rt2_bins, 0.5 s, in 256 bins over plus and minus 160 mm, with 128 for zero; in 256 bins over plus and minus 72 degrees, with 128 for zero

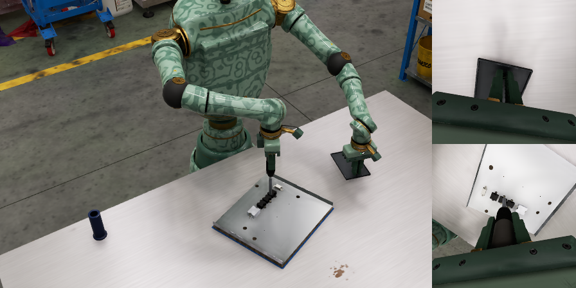R 545 -132 201, 0 1 -100, 86 -51 -1, 29. L 591 218 17, 0 0 -100, -30 -95 0, 6. Base. Camera 1606 -897 1380, -68 36 -64, 51 86 -5

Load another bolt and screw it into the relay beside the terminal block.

0 128 128 128 128 128 128 254 90 136 133 128 128 128 239 128 128 128
